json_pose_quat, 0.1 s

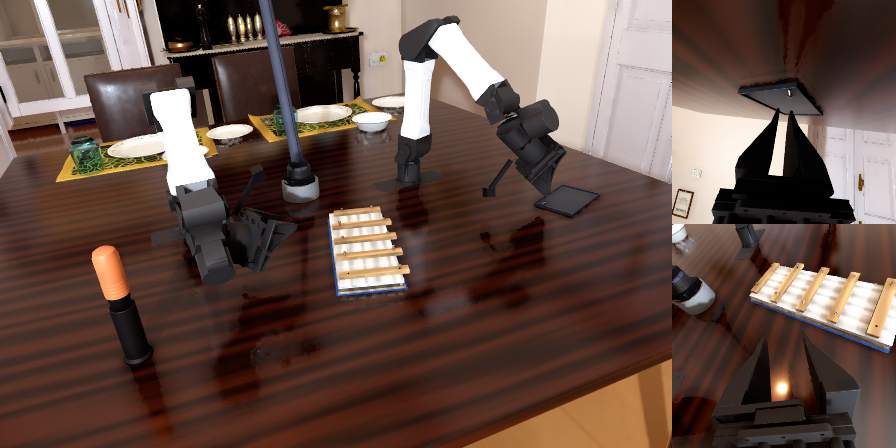R 326 -129 99, -31 81 -50, 94 34 -3, 45. L 362 496 40, 19 68 -71, -96 28 2, 13. Camera 1188 -324 542, -84 29 -46, 36 93 -7
{"right": {"position": [0.326, -0.129, 0.099], "rotation": [0.418, -0.503, -0.703, -0.279], "gripper": 0.045}, "left": {"position": [0.362, 0.496, 0.040], "rotation": [0.300, -0.550, 0.742, 0.236], "gripper": 0.013}}

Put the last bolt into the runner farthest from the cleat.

{"left": {"position": [0.362, 0.508, 0.031], "rotation": [0.305, -0.563, 0.732, 0.234]}}
